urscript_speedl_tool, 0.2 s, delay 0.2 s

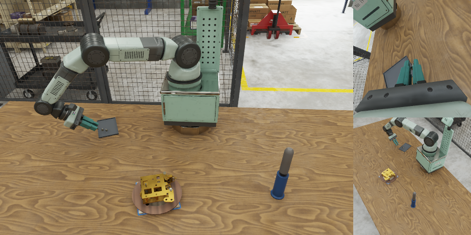R -396 717 983, 76 64 13, -8 29 -95, 11. Camera 806, -2 57 82, 100 3 0

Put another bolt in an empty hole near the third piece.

speedl(in_tool([0.117, 0.164, -0.008, -0.10, -0.32, 0.56]), a=5)
rq_move(255)
